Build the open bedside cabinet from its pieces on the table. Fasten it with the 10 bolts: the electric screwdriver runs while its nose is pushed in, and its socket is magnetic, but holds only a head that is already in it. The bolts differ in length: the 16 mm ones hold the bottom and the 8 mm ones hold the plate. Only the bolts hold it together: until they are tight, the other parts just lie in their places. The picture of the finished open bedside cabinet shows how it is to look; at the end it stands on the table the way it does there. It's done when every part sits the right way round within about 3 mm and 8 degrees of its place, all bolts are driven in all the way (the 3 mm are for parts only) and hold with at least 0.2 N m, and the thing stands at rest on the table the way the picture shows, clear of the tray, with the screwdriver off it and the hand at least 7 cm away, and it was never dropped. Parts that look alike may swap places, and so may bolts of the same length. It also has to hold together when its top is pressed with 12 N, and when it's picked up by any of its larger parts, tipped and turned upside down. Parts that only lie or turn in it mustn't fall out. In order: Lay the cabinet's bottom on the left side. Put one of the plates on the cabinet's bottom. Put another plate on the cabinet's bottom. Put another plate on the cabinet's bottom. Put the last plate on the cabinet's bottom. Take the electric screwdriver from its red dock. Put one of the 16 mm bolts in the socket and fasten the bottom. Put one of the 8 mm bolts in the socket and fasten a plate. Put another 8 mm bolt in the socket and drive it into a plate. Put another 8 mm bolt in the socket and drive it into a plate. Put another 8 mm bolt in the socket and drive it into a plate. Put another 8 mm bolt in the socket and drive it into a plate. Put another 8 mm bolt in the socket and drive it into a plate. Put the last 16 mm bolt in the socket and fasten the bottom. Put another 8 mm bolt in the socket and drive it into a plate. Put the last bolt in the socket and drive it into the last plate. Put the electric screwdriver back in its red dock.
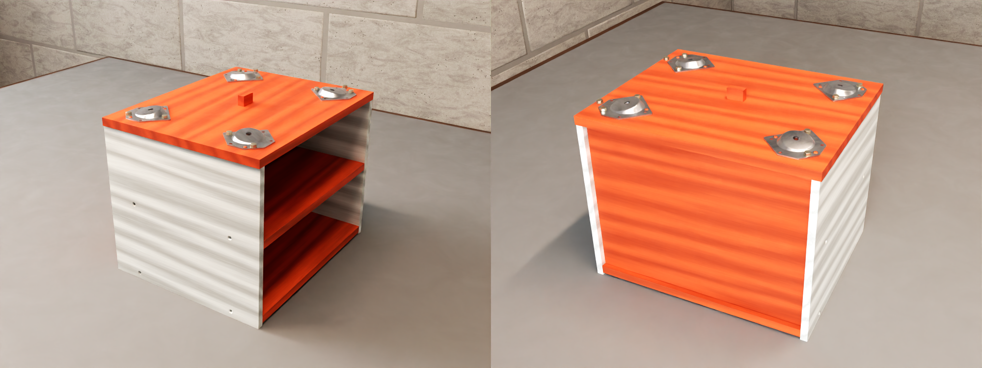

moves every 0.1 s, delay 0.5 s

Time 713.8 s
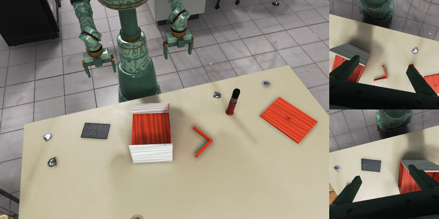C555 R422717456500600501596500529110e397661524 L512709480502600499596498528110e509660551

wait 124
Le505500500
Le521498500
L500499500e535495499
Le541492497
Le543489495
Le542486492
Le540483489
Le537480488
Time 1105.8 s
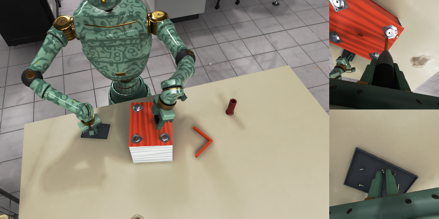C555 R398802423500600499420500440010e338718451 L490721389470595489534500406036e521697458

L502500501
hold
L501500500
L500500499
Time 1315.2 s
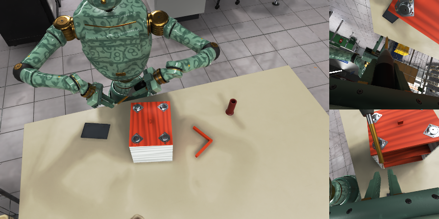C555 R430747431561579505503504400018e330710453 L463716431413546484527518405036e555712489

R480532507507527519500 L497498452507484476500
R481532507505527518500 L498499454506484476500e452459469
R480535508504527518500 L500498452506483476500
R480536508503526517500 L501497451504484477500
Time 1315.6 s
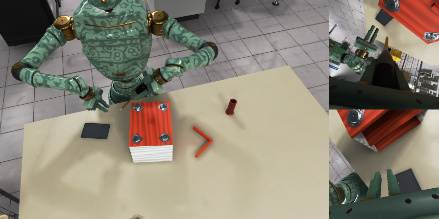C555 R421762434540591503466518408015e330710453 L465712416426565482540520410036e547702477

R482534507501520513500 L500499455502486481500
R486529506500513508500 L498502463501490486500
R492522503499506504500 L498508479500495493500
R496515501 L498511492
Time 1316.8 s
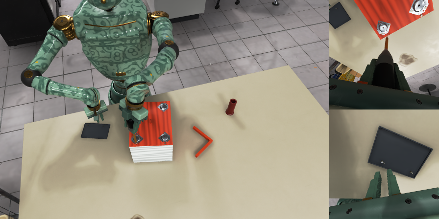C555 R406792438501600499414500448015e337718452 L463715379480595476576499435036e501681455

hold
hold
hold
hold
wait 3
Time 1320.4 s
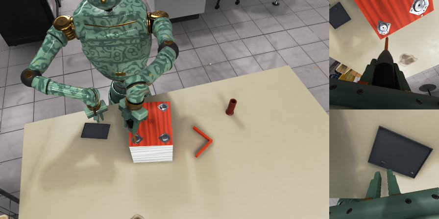C555 R406792438501600499414500448015e337718452 L463715379480595476576499435036e501681455

R502513496
R501508499
hold
hold
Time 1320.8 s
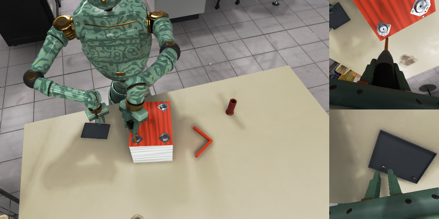C555 R408797435501600499414500448013e341722451 L463718380480595476576499435036e504683455

hold
hold
hold
hold
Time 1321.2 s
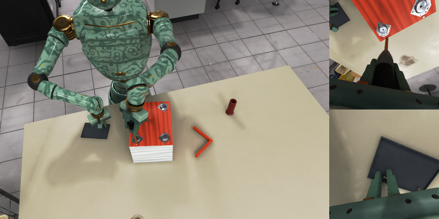C555 R409802433501600499414500448013e343724451 L463718380480595476576499435036e504683455

hold
hold
hold
hold
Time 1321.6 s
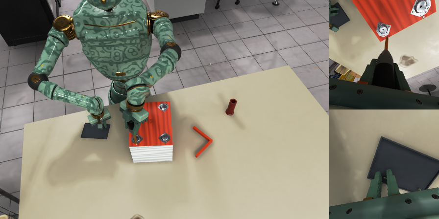C555 R409802433501600499414500448013e343724451 L463718380480595476576499435036e504683455

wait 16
L500499500
hold
L500500501
L500500501
hold
L499499500
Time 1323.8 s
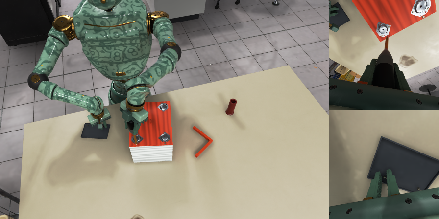C555 R409802433501600499414500448013e343724451 L463718380480595476576499435036e504683455

L498499501
L498500502
hold
L501500502
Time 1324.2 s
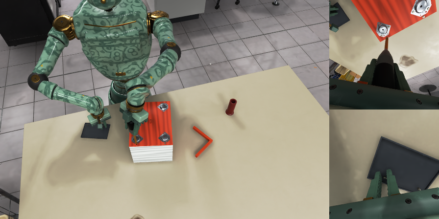C555 R409802433501600499414500448013e343724451 L463719380480595476576499435036e504684454

L502500502
hold
L501499501
L501500500
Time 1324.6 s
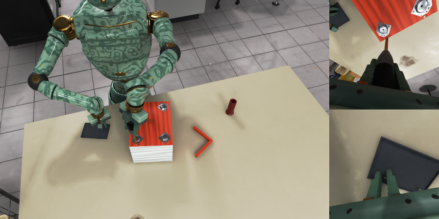C555 R409802433501600499414500448013e343724451 L463720380481595476576499435036e504684454

L500500499
L498500499
hold
L499500502
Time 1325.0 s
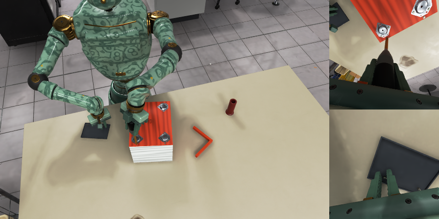C555 R409802433501600499414500448013e343724451 L463720380480595476576499435036e505684455

hold
hold
L500500501
hold
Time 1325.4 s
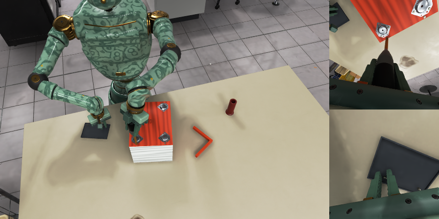C555 R409802433501600499414500448013e343724451 L463721380481595476576499435036e503685454

hold
Le497524496
hold
R499500500 L501502500
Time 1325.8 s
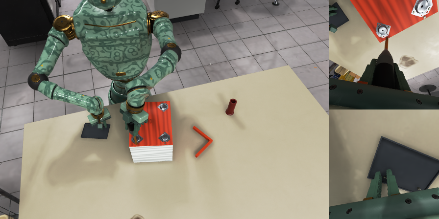C555 R409802433501600499414500448013e343724451 L463721380481595476576499435036e504685454

L500502501
L500503501
L500504500
hold
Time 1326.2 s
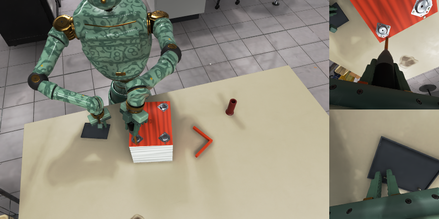C555 R409802433501600499414500448013e343725451 L463721380481595475576498435036e504691453

L499503501
hold
hold
L500503500
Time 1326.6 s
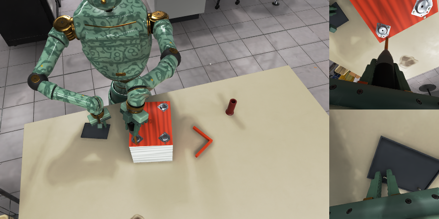C555 R409802433501600499414500448013e342724451 L463721380481595475576498435036e504691453

hold
Le499508499
Re501496499 L500504501
R500499500500501500496
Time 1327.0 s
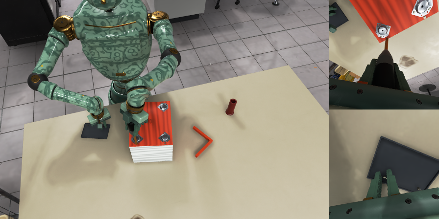C555 R409802433501600499414500448013e343724451 L463722380481595475576498435036e504691453

hold
R500500500500500500497 L499504500
L499504500
R500500500 L499504500
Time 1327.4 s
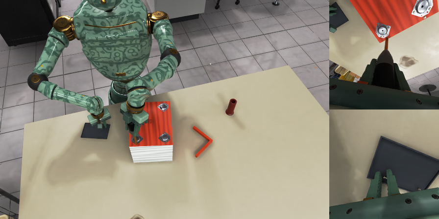C555 R409802433501600499414500448013e343724451 L463722380481595475576498435036e504693453

hold
L500504500
hold
L500505500
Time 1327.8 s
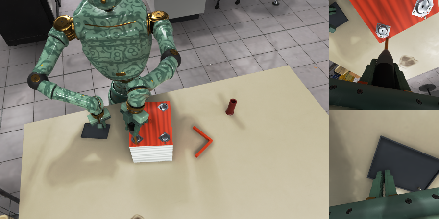C555 R409802433501600499414500449006e343723451 L463722380481595475576498435036e504692453

hold
hold
hold
hold
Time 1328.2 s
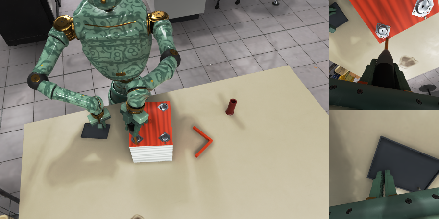C555 R409802433501600499414500449006e343723451 L463722380481595475576498435036e504693453

hold
L499505501
hold
hold
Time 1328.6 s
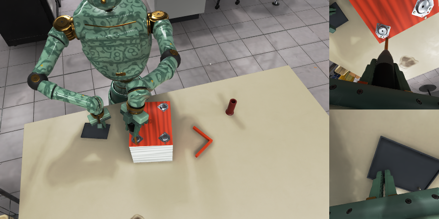C555 R409802433501600499414500449006e343723451 L463722380481595475576499435036e504693453

hold
hold
L500505500
hold
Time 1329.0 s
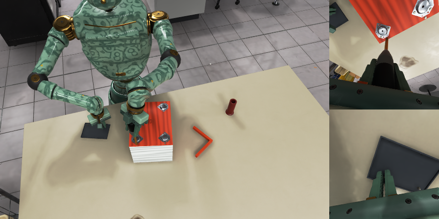C555 R409802433501600499414500449006e343723451 L463723380481595475576498435036e504693453

hold
hold
hold
L499505500
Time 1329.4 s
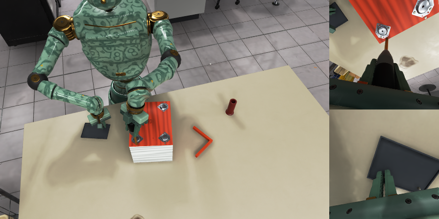C555 R409802433501600499414500449006e343723451 L463723380481595475576498435036e504693453

hold
hold
hold
hold
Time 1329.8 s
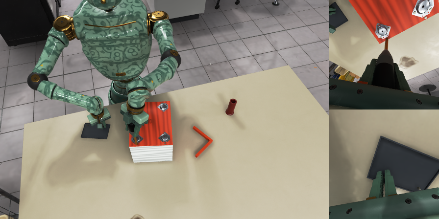C555 R409802433501600499414500449006e343723451 L463723380481595475576498435036e504693453

Le500509499
hold
L500505500
L500505500
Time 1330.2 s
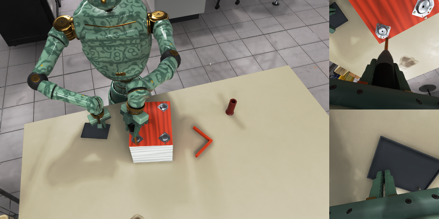C555 R409802433501600499414500449006e343723451 L463723380481595475576498435036e504693453

hold
hold
hold
hold
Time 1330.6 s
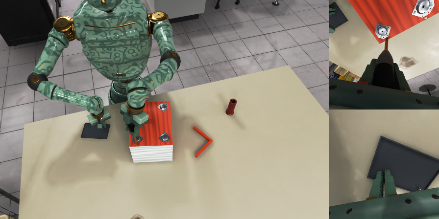C555 R409802433501600499414500449006e342724450 L463723380481595475576498435036e504695453

hold
L499505501
hold
hold
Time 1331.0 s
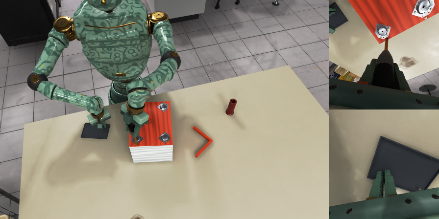C555 R409802433501600499414500449006e342724450 L463723380481595475576498435036e504695453

hold
Le499507499
hold
hold
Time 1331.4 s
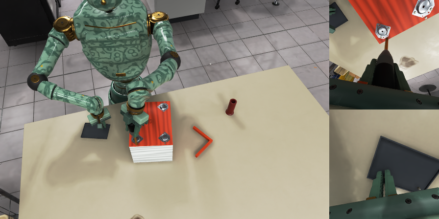C555 R409802433501600499414500449006e342724450 L463723380481595475576498435036e504695453

R500497499500500500490 L500502500
R500491496 L500495500
R500490493 L500488500
R499498489 L499482500
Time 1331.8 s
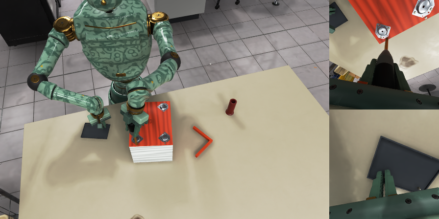C555 R409802433501600499414500449006e342724450 L463723380481595475576498435036e504696452

R500505490 L499475501
R500508495 L500479502
R500506498 L501485501
R500503500
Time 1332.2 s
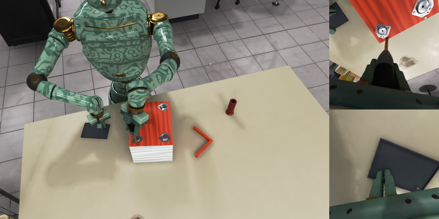C555 R409800431501600499414500449006e342723450 L463722380480595476576499435036e503695452

R500501501500500500514
R500501501500500500505
hold
hold
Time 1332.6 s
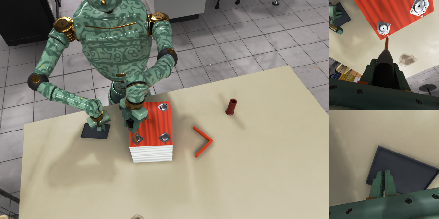C555 R409802428501600499414500449006e344724450 L463714380480595476576499435036e500689453

hold
hold
R498500502500497500500
R496500504500491500500
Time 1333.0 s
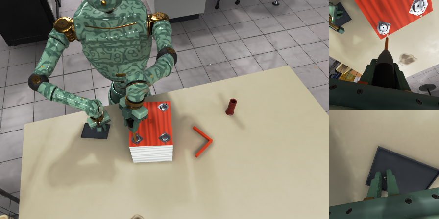C555 R409802428501600499414500449011e344724450 L463713380480595476576499435036e500689453

R494500507500486500500
R493500508500483500500
R494500508500484500500
R495500506501489500500
R497501504501494500500
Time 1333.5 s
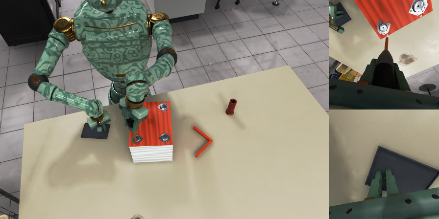C555 R408802429501600499417500444011e343723450 L464713380480595476576499435036e500689453

hold
hold
hold
hold
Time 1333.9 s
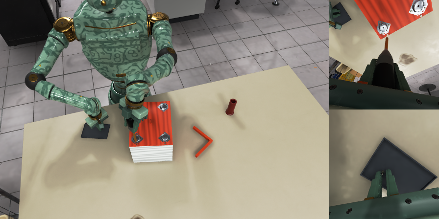C555 R406802432501600500431501427011e340722450 L463713380480595476576499435036e500689453

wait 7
R499500502
R499500502500502500500
R499499502500513500500
R500499502500525500500
R501500502500521500500
L500498501
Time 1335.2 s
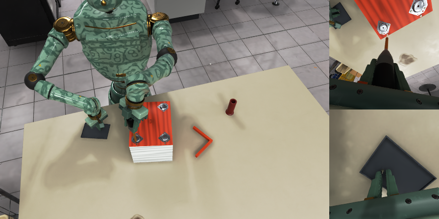C555 R405802432501600500433501426011e340722450 L463713380480595476576499435036e500689453

R501500501
R501500501500500500500
hold
hold
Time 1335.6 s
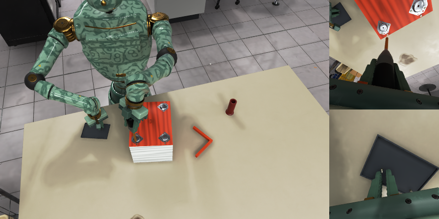C555 R406802433501600499417501445011e339724451 L463713380480595476576499435036e500689453

hold
hold
hold
hold
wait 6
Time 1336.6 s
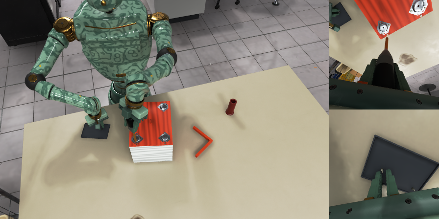C555 R406802433501600499416501446011e340724451 L463713380480595476576499435036e500689453

R500500500
R500500499
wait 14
R500500500500500500497
hold
hold
R500500501500500500497
hold
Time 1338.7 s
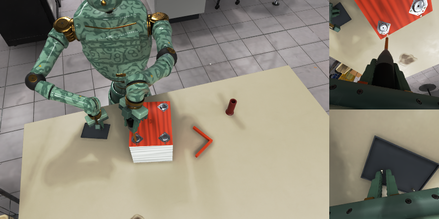C555 R406802432501600499416501446011e340724451 L463713380480595476576499435036e500689453

hold
hold
hold
R500500501500500500505
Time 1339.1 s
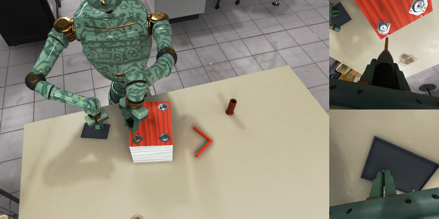C555 R406802432501600499416501446001e340724451 L463713380480595476576499435036e500689453

hold
hold
hold
hold
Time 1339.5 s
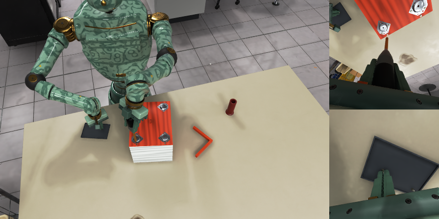C555 R406802432501600499416501446002e340724451 L463713380480595476576499435036e500689453

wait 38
R500497501500500500490 L500498505499500501500
R500488501 L501497516499503505500
R502476500500497499500 L503496530499507510500
R508468499500491496500 L502497543498511516500
R514464499499483492500 L501497550496515521500
